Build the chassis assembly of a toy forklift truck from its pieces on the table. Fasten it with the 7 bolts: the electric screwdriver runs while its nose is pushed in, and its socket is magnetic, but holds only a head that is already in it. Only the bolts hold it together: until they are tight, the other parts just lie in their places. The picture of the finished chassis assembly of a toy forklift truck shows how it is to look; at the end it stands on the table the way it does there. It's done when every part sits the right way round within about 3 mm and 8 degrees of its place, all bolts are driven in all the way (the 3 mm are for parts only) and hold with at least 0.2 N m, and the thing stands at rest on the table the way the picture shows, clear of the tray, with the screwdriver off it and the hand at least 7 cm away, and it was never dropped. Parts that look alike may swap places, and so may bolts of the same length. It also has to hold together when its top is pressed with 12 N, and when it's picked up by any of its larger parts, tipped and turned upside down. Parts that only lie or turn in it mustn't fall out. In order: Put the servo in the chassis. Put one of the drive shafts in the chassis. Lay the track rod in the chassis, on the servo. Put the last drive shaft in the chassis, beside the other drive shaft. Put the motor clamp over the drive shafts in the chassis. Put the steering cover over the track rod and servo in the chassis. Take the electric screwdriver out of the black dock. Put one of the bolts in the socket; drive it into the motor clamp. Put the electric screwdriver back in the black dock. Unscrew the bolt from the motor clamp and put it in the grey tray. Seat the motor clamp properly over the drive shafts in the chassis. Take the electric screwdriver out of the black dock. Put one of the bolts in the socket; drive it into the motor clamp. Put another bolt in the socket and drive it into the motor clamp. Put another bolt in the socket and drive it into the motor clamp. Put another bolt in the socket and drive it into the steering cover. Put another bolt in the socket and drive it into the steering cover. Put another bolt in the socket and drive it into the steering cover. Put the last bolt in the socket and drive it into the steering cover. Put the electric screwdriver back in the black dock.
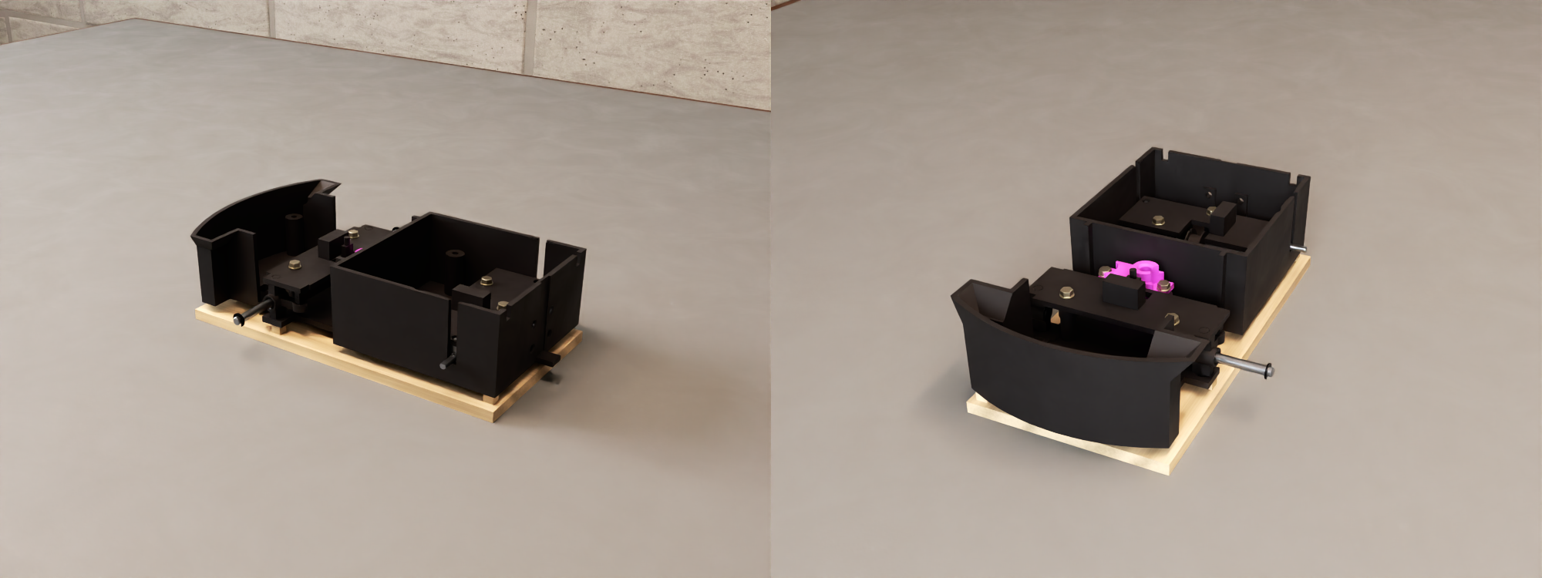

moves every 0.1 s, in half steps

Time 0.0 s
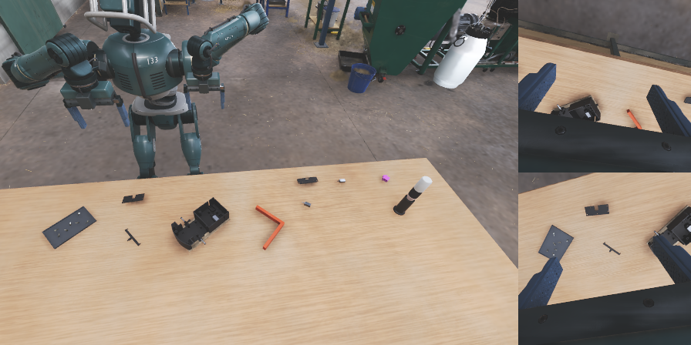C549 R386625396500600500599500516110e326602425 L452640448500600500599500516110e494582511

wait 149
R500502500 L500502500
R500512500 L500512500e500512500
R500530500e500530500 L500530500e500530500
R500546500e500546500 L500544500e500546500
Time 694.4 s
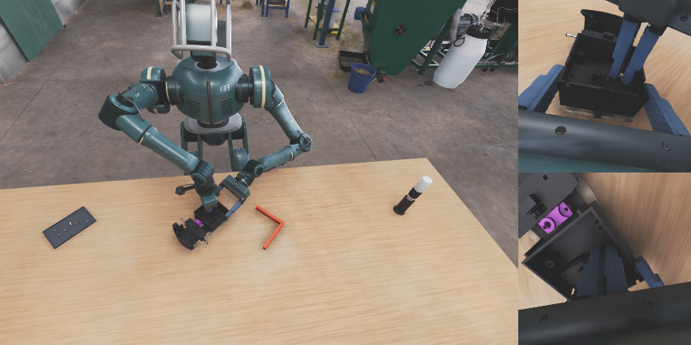C549 R458708378500600500451500587006e397616401 L466706378437531429425500566093e555697468

R500500500502422499500
R500500500502410499500
R500500500500404500500
R500500500500402500500e494512497
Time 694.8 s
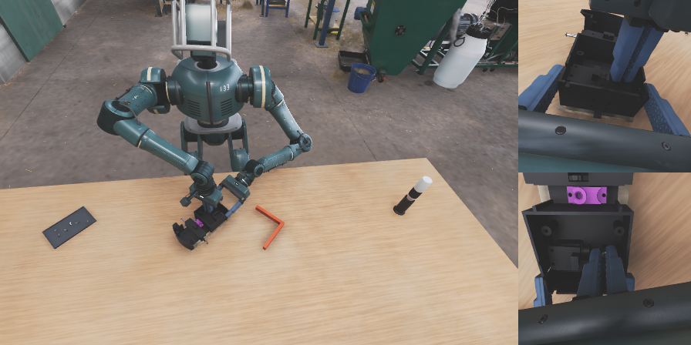C549 R458708378500600500407500538006e394620400 L466706378437531429425500566093e555697468

R502500499500402500500
R502500499502404499500
R502500499502402499500
R502500499502404499500
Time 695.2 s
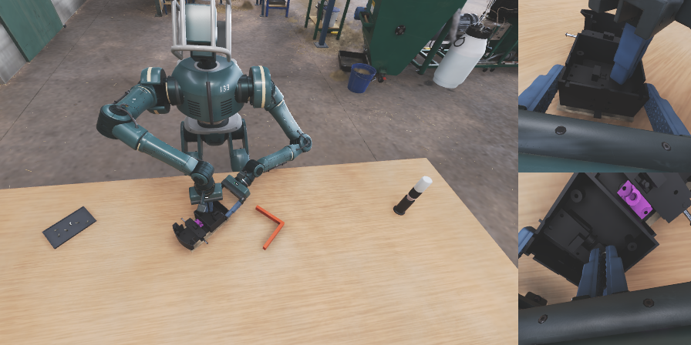C549 R458708378500600500406500467006e393623399 L466706378437531429425500566093e555697468

R500500500500404500500
R500500500500404500500
R500500500502402499500
R502500499503402501500e497510499
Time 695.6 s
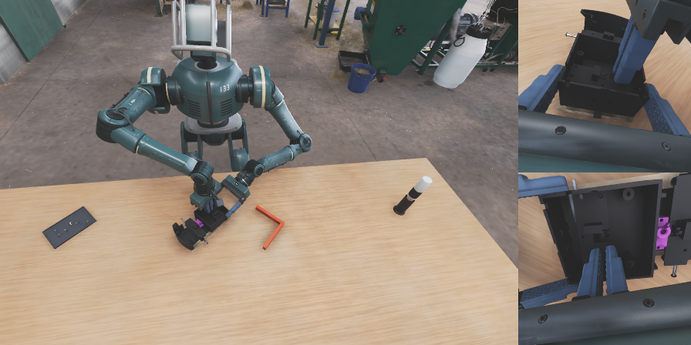C549 R458708378501600500451500413006e390626398 L466706378437531429425500566093e555697468

R500500500501404502500
R500500500500410500500
R500500500500424500500
R502500499501444502514
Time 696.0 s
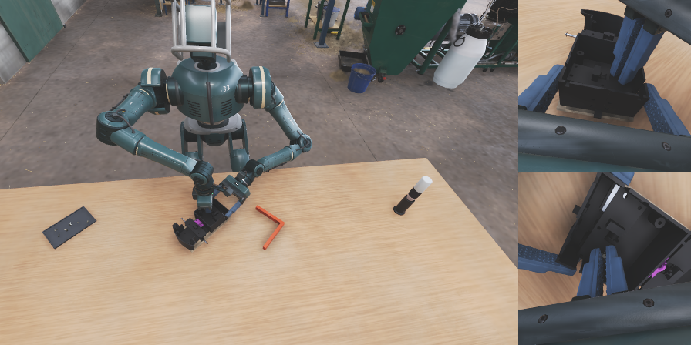C549 R458708378501600500510500401006e389628398 L466706378437531429425500566093e555698468

R502500499501472502505
hold
hold
R500502500500510500500
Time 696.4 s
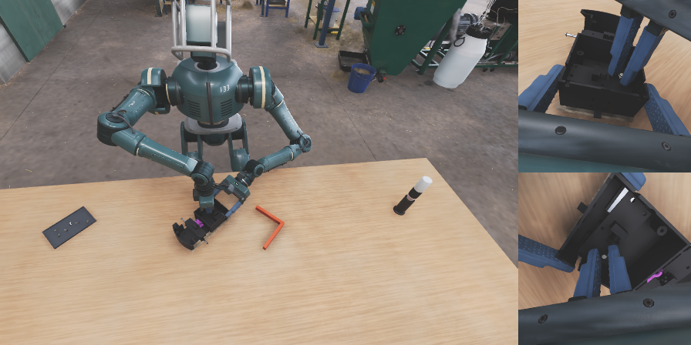C549 R458708378500600500518500402011e390629398 L466706378437531429425500566093e555698468

R500502500500532500500
R500500500500556500500
R500500500500578500500e505484502
R500500500500590500500
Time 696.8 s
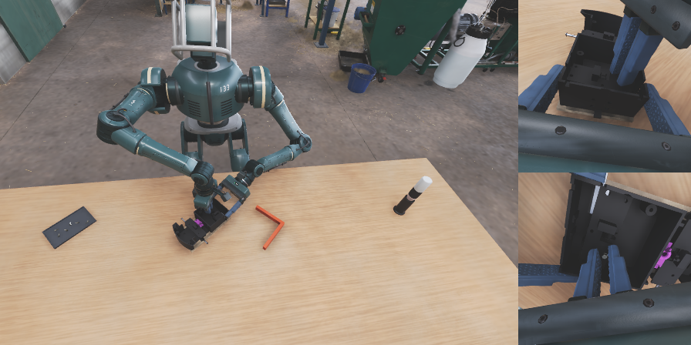C549 R458708378500600500471500404011e390627398 L466706378437531429425500566093e555698468

R500500500500596500500
R500500500500596500500
R500498500500596500500
R500500500500596500500e509482504
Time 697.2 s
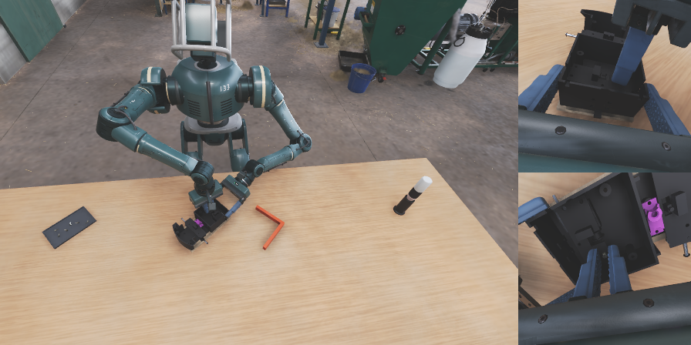C549 R458708378500600500420500440011e391625398 L466706378437531429425500566093e555697468

R500502500500598500500
R500500500500596500500
R500500500500596500500
R500500500501596502500
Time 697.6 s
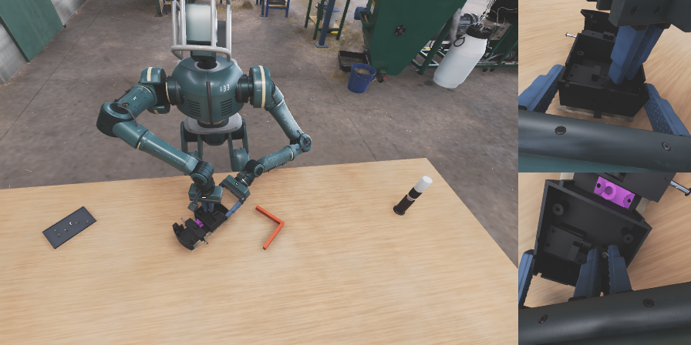C549 R458708378500600500402500517011e393621399 L466706378437531429425500566093e555697468

R502500499500596500500
R499502498500596500500
R500500500500596500500e515478508
R500500500500590500500
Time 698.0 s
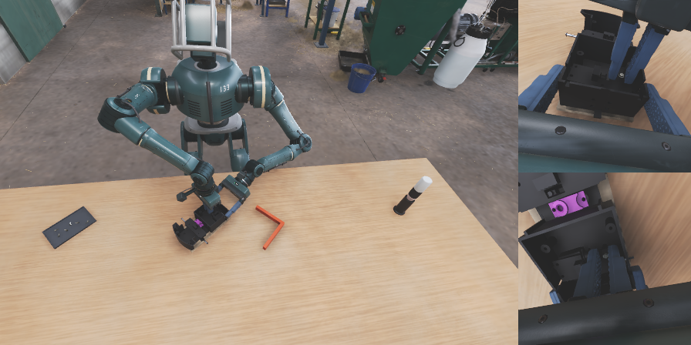C549 R458708378500600500437500578011e396618400 L466706378437531429425500566093e555697468

R500500500500576500500
R499500498500554500500
R500500500501528502500
hold
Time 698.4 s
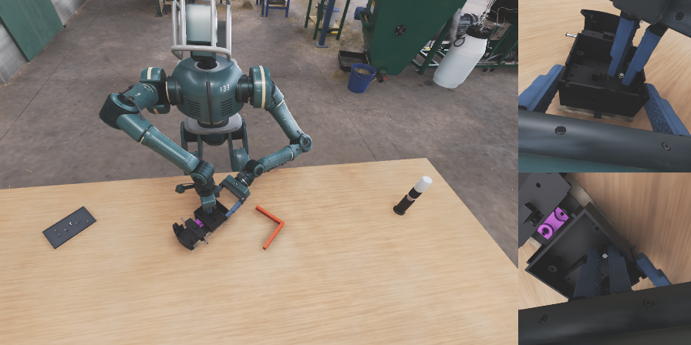C549 R458708378499600500466500594011e398615401 L466706378437531429425500566093e555697468

R500500500500500500500
hold
hold
R499500498500500500489
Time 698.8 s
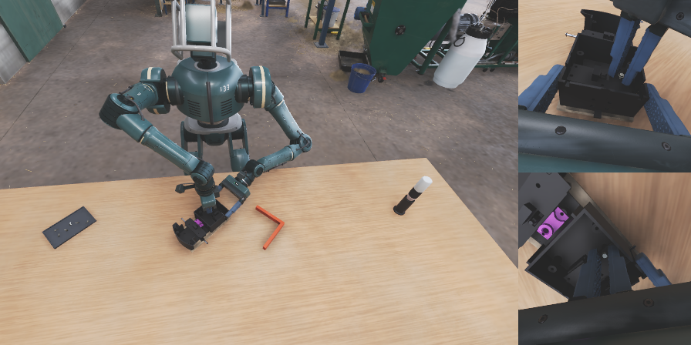C549 R458708378500600500466500594011e397615401 L466706378437531429425500566093e555697468

hold
hold
hold
R502500499500488500500
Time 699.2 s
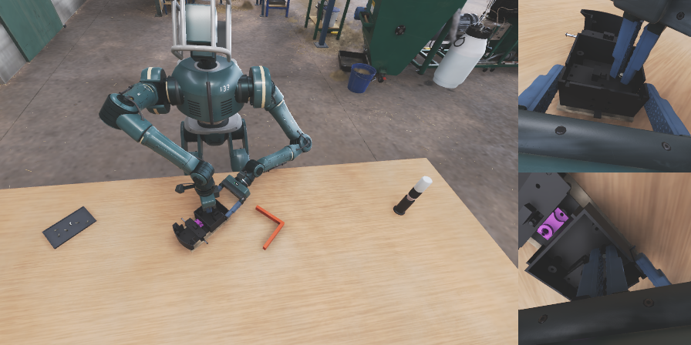C549 R458708378500600500465500594006e397615401 L466706378437531429425500566093e555697468

R502500499500466500500
R502500499500442500500
R500500500500420500500
R500500500499408498500
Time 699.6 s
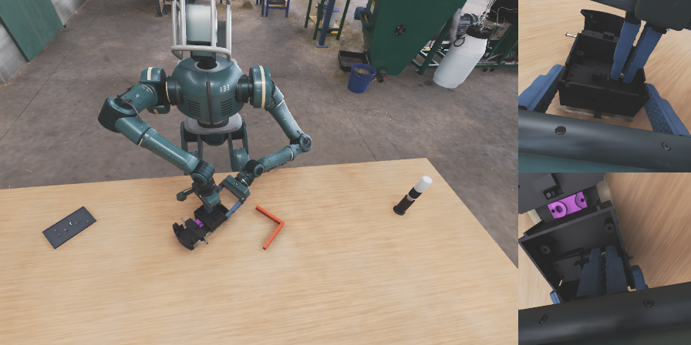C549 R458708378500600500425500567006e396618400 L466706378437531429425500566093e555697468

R500500500500404500500
R500500500500404500500
R500500500502404499500
R501500502502404499500
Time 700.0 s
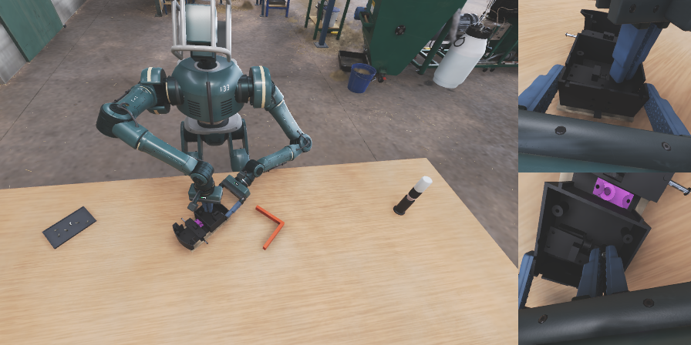C549 R458708378500600500400500501006e393622399 L466706378437531429425500566093e555697468

R501502502500404500500e496510497
R501502502500402500500
R501502502500402500500
R501502502500402500500
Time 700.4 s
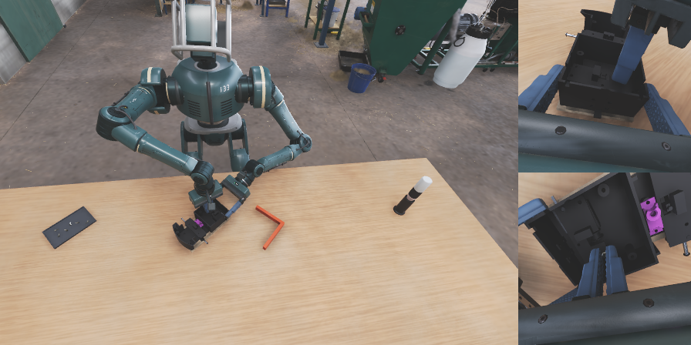C549 R458708378500600499425500434006e391624398 L466706378437531429425500566093e555697468

R501500502500404500500
R501500502503404501500
R501500502503404501500
R500502500502410499500e497508499
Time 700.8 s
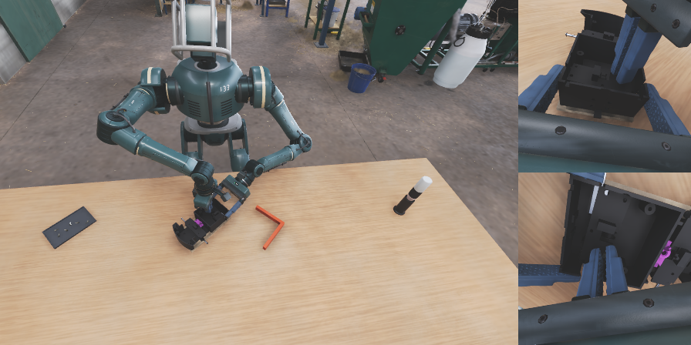C549 R458708378500600500478500402006e390628398 L466706378437531429425500566093e555697468

R500502500500426500500
R500502500500448500514
R500502500500476500504
hold
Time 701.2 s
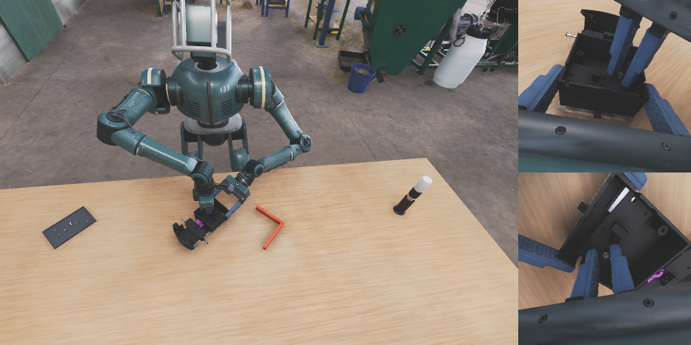C549 R458708378500600500518500402010e390629398 L466706378437531429425500566093e556698468

hold
R500500500500512500500
R500500500500534500500
R500500500500558500500
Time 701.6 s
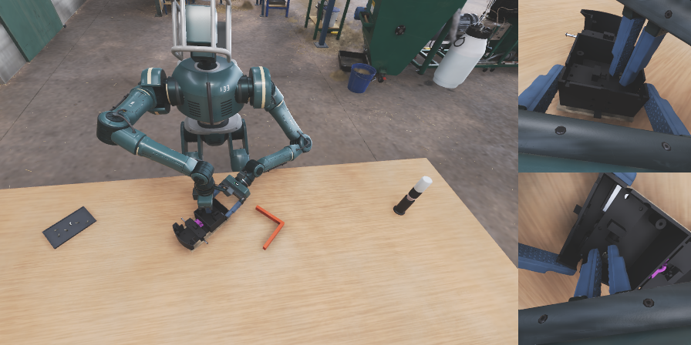C549 R458708378500600500501500400010e390628398 L466706378437531429425500566093e556698468

R501500497500580500500
R501500497500592500500
R500500500500596500500
R500500500500598500500e506482503
